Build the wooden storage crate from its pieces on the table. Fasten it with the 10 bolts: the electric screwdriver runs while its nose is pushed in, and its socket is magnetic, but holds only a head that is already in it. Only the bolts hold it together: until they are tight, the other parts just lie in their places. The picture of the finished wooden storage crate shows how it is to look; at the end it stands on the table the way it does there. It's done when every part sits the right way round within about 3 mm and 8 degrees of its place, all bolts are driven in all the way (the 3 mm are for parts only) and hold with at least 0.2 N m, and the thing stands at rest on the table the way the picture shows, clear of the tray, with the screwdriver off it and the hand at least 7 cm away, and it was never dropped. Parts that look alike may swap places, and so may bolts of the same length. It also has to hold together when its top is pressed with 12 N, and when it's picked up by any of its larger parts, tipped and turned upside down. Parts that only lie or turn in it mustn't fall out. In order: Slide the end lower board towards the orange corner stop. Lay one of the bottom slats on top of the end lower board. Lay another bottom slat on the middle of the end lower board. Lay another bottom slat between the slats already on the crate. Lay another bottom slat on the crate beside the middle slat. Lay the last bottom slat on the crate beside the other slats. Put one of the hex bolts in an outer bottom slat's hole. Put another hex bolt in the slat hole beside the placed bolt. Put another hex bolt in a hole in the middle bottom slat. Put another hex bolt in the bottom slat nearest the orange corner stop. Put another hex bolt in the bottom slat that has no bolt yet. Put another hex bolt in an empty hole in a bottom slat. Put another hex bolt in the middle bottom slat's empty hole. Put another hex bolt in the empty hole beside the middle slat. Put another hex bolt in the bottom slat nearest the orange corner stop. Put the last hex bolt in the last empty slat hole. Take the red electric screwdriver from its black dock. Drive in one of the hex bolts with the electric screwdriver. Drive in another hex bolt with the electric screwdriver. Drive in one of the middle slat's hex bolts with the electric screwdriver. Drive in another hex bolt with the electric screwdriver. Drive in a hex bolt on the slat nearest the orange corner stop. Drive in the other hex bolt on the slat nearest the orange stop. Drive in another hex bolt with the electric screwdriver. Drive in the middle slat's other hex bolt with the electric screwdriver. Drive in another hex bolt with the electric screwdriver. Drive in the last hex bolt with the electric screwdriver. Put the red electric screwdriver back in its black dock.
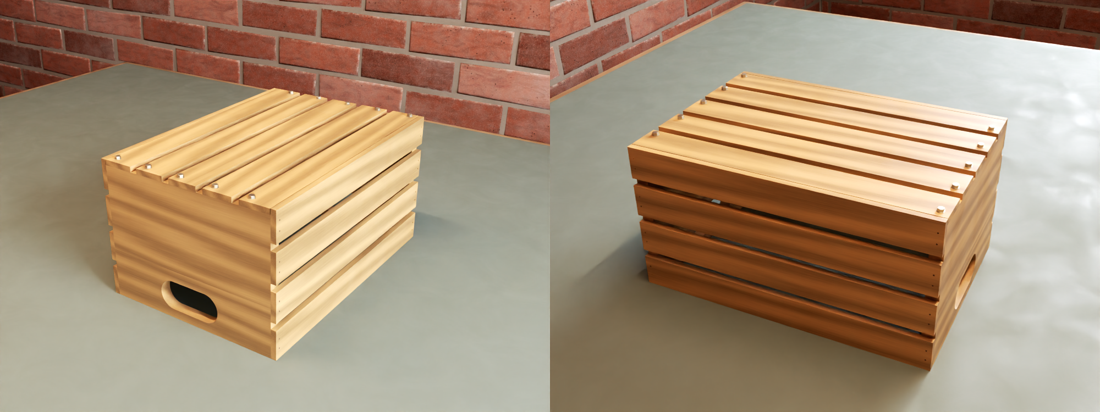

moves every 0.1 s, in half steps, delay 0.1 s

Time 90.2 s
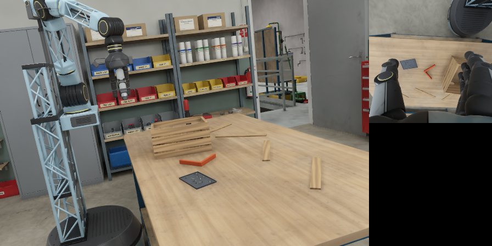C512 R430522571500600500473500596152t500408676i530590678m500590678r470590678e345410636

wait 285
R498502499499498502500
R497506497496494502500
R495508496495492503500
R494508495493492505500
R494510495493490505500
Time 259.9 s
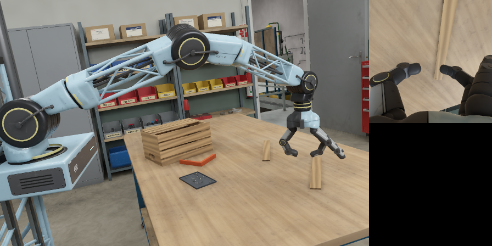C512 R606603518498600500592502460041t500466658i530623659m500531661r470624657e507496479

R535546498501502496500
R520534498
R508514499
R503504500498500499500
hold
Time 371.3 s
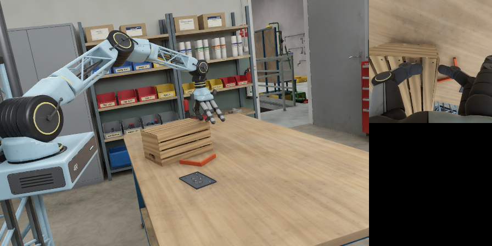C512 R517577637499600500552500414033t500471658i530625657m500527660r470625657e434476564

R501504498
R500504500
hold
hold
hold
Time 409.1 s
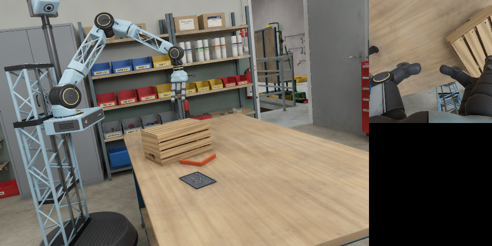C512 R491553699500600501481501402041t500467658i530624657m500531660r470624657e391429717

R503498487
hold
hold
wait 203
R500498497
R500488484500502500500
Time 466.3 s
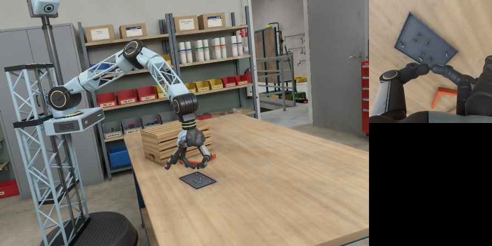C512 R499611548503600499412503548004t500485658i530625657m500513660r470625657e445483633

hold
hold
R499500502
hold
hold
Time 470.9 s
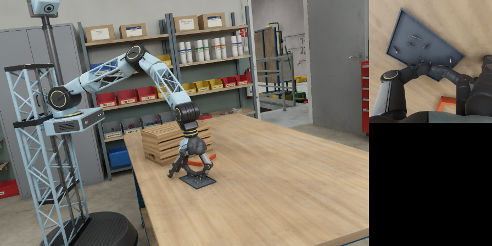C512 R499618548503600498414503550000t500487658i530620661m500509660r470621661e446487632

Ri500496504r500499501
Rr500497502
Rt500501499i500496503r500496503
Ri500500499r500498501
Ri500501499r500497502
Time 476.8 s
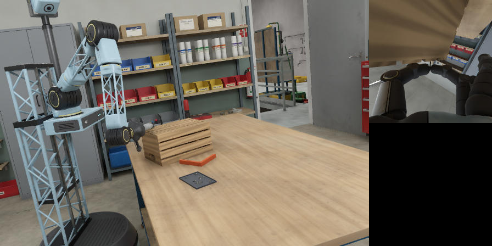C512 R437575630529512595405520526000t500487657i530615665m500510660r470615665e413455596

R502498501501514517500
R502498501501510511500
R503498500502506507500
R504500498502504504500
hold
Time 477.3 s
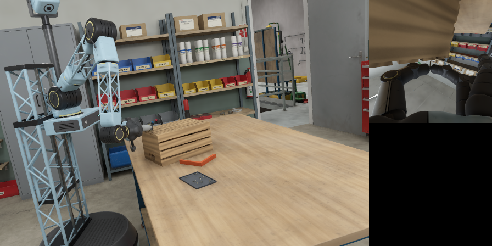C512 R438574630538514591408505538000t500487657i530615665m500510660r470615665e412453597

R500500500
hold
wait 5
Rt500501500
hold
hold
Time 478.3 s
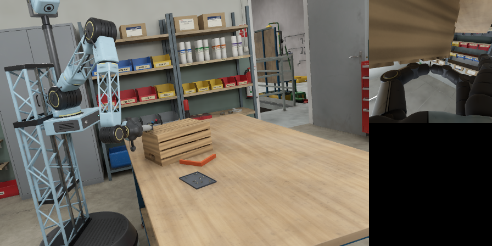C512 R438574630539514591408505538000t500487658i530615665m500510660r470615665e412453597

Rm500498499
hold
hold
hold
Rt500502499
hold
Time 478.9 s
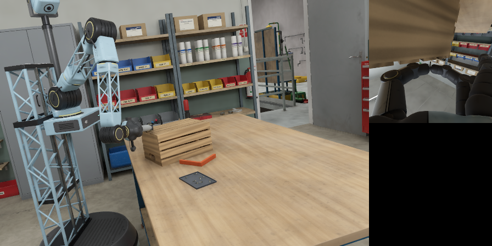C512 R438574630539514591408505538000t500487658i530615665m500509660r470615665e412453597

hold
R500504500
R500506500
R500506500
R498504499
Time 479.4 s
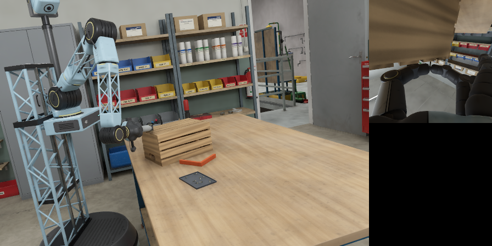C512 R438575630539514591408505538000t500487658i530615665m500509660r470615665e412454597

hold
R500502500
hold
hold
R500498500
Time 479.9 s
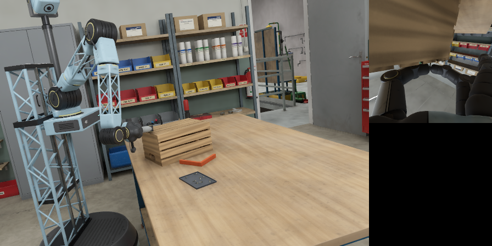C512 R438576630539514591408505538000t500487658i530615665m500509660r470615665e412454597

hold
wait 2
R500502500
R500504500
R500504500
hold
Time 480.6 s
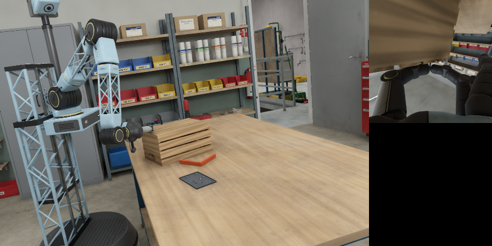C512 R438576629539514591408505538000t500487658i530615665m500509660r470615665e412455596

hold
hold
hold
hold
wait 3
Rt500501500m500499500
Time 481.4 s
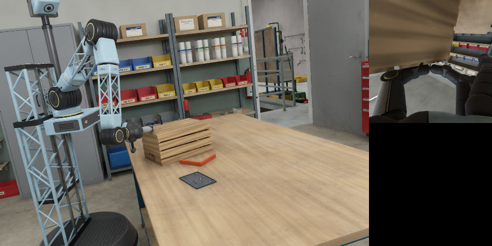C512 R438576629539514591408505538000t500487658i530615665m500509660r470615665e412455596

Rt500499500m500501500
hold
Rt500498500
Rt500497500i500503498m500504500r500503498
Ri500506495m500504500r500506495
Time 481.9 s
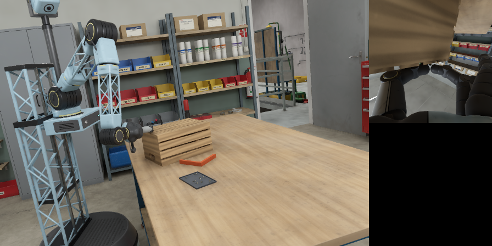C512 R438576629539514591408505538002t500485658i530615664m500511660r470615664e412455596

Ri500507494m500504500r500507494
Ri500506495r500506495
Ri500505496r500505496
hold
hold
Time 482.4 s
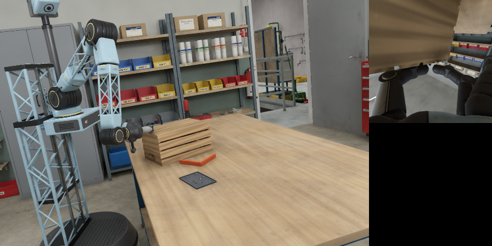C512 R438576629539514591408505538008t500484658i530624657m500515660r470624657e412455596

hold
hold
hold
hold
hold
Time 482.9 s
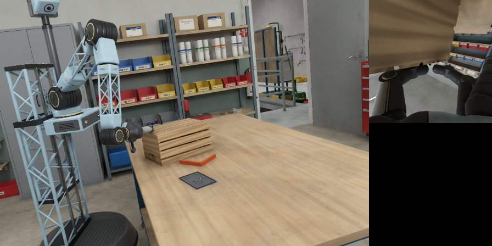C512 R438576629539514591408505538008t500484658i530625657m500515660r470625657e412455596

hold
hold
hold
hold
hold
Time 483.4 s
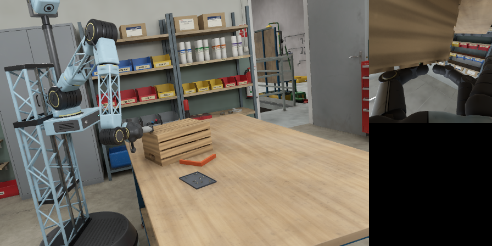C512 R438576629539514591408505538008t500484658i530625657m500515660r470625657e412455596

hold
hold
hold
hold
hold
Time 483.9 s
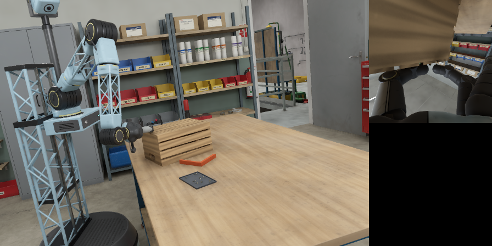C512 R438576629539514591408505538008t500484658i530625657m500515660r470625657e412455596

hold
hold
hold
hold
hold
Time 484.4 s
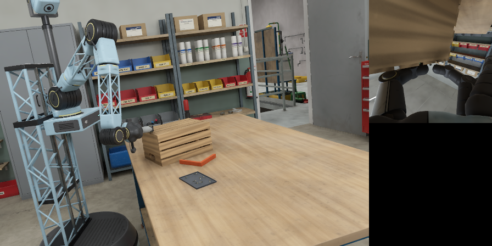C512 R438576629539514591408505538008t500484658i530625657m500515660r470625657e412455596

hold
R498492493494498495500
R494478479486496488500t500501500m500499500e486470514
R496470465477494478500i500499501m500498499r500499501
R503474456469492471500i500496504r500496504
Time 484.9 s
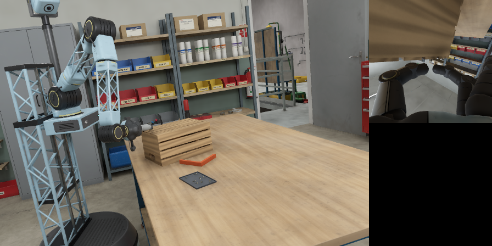C512 R437573625538520590408517535007t500484658i530625657m500514660r470625657e409449599

R511482449464488465500t500501499i500493505m500498499r500493506
R517488446461484462500i500495504
R521494444458482462500i500497503r500497502
R525500445458482462500t500501500i500497503r500497502
R528506445458478462500t500500501i500506495m500500501r500507494
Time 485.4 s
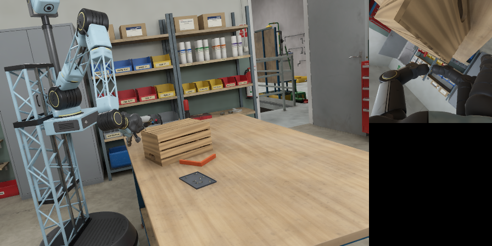C512 R442571611535538585418556509004t500485657i530619662m500512659r470618663e403441602

R529510446459476465500
R528512448460474467500
R530514449460474467500
R532518449460472467500
R533520452460468469500
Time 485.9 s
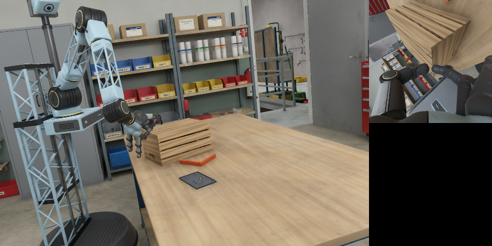C512 R450575596531557576443575466004t500485658i530625657m500513660r470624657e402439603

R534522453460466469500
R534522453462464471500e512506510
R533524452462464473500
R534526453464462475500
R534526453465460476500
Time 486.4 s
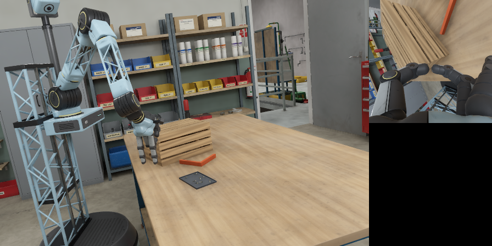C512 R458581584525572564478569431004t500485658i530625657m500512660r470625657e405441604

R536528454464458478500
R537530456465456479500
R534530456467456480500
R534532456467454483500
R534532456466452485500
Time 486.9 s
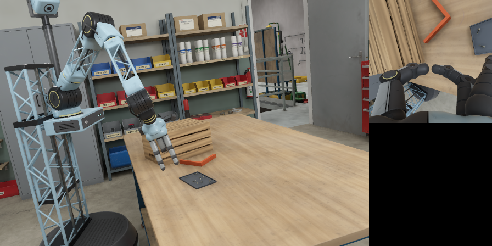C512 R467589571518585549523545414004t500485658i530625657m500512660r470625657e409445603

R535534459468450486500
R535534459471450488500
R535534459471450491500
R535534461470450493500
R534536463471448494500e534532513
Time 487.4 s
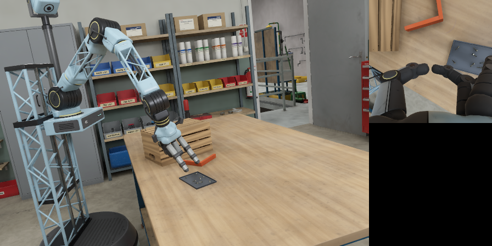C512 R477598559509595531565518426004t500485658i530625657m500512660r470625657e415453603

R532536465474446497500
R531538466474446499500
R529538469476446501500
R523534475477450502500
R520530480479456503500
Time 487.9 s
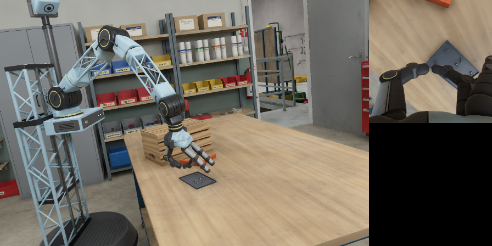C512 R486609549500600510595503469004t500485658i530625657m500512660r470625657e425464605

R512524489483464504500
R507518495489474504500
R501512498493484502500
hold
hold
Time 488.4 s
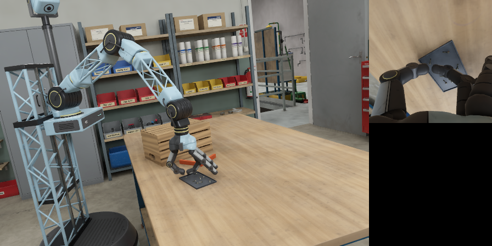C512 R488613547497600501599504490004t500485658i530625657m500512660r470625657e428467608

R500498500
hold
hold
hold
hold
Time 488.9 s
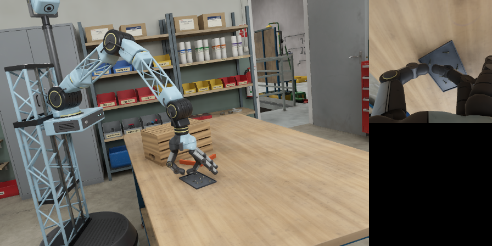C512 R488613547497600501599503490004t500485658i530625657m500512660r470625657e428467608

hold
hold
hold
hold
hold
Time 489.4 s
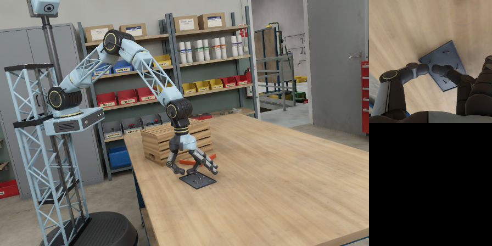C512 R488613547497600501599503490004t500485658i530625657m500512660r470625657e428467608

hold
hold
hold
hold
hold
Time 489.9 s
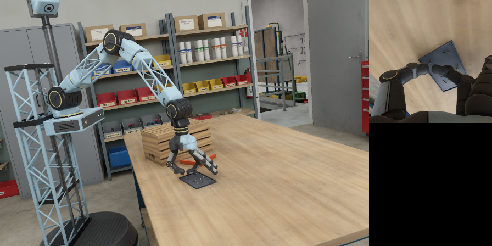C512 R488613547497600501599503490004t500485658i530625657m500512660r470625657e428467608

hold
hold
R500502500
R500508500500504500500
R497516500500508497500
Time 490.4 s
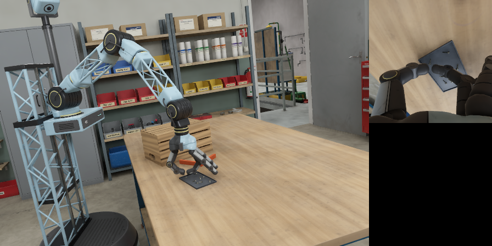C512 R488614547497600501599503489004t500485658i530625657m500512660r470625657e428468608

R497518500500508494500
R497514500498506496500
R497510500500504497500
R499510502500504497500
hold
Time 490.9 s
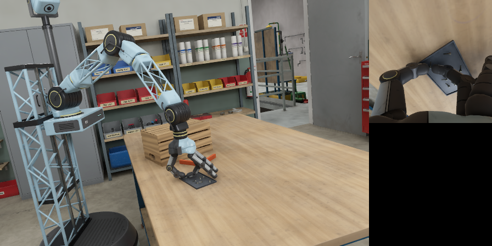C512 R487617547500600500599501484004t500485658i530625657m500512660r470625657e428468607

hold
hold
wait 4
Rt500501501m500498500
Rt500504501m500495500
Rm500495500
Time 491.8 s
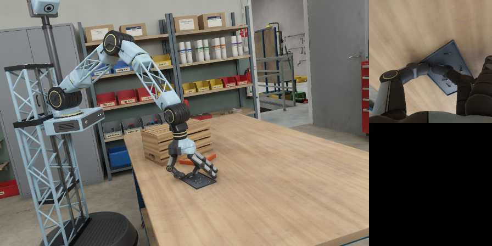C512 R487618547500600500599500483001t500486658i530625657m500511660r470625657e428468607

Rt500504500m500496500
Rt500500499i500499501m500498498r500499501
Ri500496504r500495504
Ri500495505r500493506
Rr500493506
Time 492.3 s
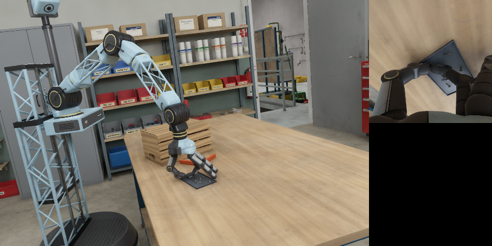C512 R487618547500600500599500483000t500487658i530623658m500510660r470622659e428468607

Rm500498499r500494505
Rr500494505
Rt500501499i500499501
hold
Rr500495504
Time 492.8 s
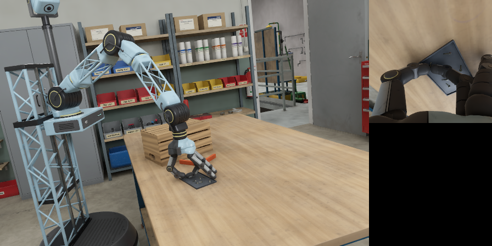C512 R487617547501600500599499483000t500487658i530619662m500510660r470621660e428468607

hold
hold
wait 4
R497496500504508501500
R496486502510518501500
R491474508516528500500
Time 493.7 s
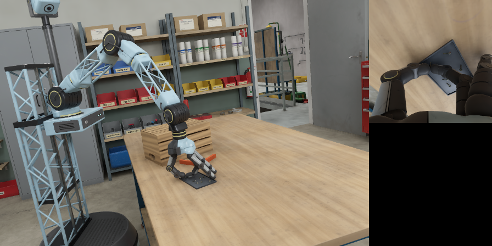C512 R487616548501600503597500477000t500487658i530619662m500510660r470618663e427467606

R484466516520536501500r500497502
R478460523524544502500
R476454529529550503500r500498501e476474488
R472452534532552506500
R468454535532550509500
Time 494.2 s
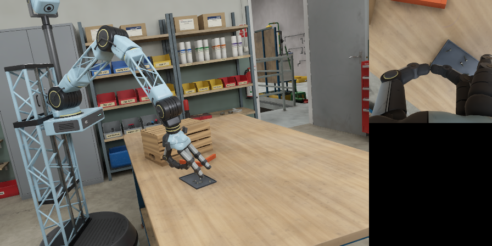C512 R481606554504597523580511441000t500487658i530619662m500510660r470614665e421461603

R466454537531550510500
R467456540531550513500
R467456543534548515500
R467458543534546518500
R467458543533546520500
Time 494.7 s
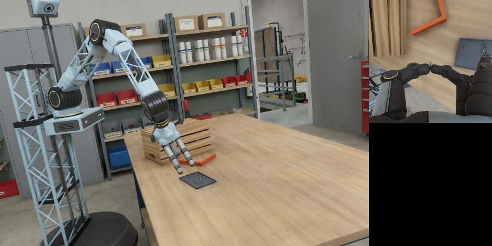C512 R472594565508588546544539419000t500487658i530619662m500510660r470614665e415454601

R464458546533544523500
R463462544535542524500
R463462544535542527500
R464462546535540530500
R465464549537538531500
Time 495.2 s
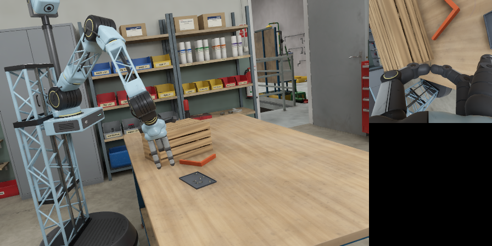C512 R463583578512574566499567426000t500487658i530619662m500510660r470614665e410449600

R466468550537534531500
R466468550537532534500e500498500
R468470551537532536500
R469474552536530538500m500499500
R468476551536526538500
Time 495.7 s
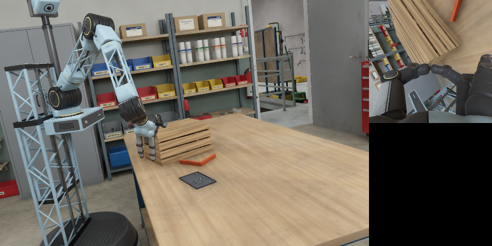C512 R454575592515554583456579457000t500487658i530619662m500510660r470614665e409448600

R468476554538524539500
R469482555538522542500
R471488556538520542500
R472494558538516542500
R474500559536514544500
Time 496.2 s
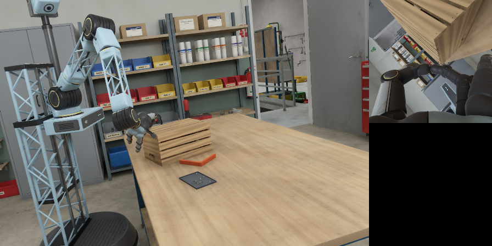C512 R446570605517533593425566490000t500487658i530619662m500510660r470614665e410449600

R481510557533512541500
R488518552530508536500
R494526545524504528500
R497526534517504520500e505532475
R498518522511502512500
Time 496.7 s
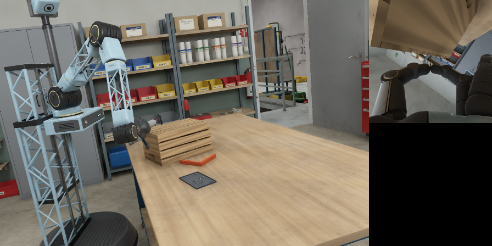C512 R443574620518513598408536512000t500487658i530619662m500510660r470614665e416459597

R498508506e494508485
R502502501
hold
hold
hold
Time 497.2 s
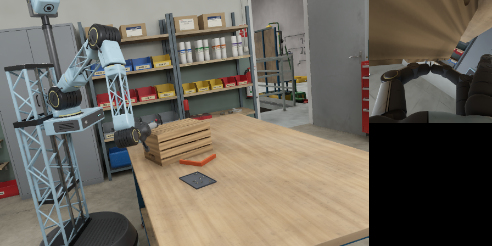C512 R442575621518511598407534513000t500487658i530619662m500510660r470614665e415460595

hold
hold
hold
hold
hold
Rm500498499
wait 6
R500500500500502503500
R500500500500506506500
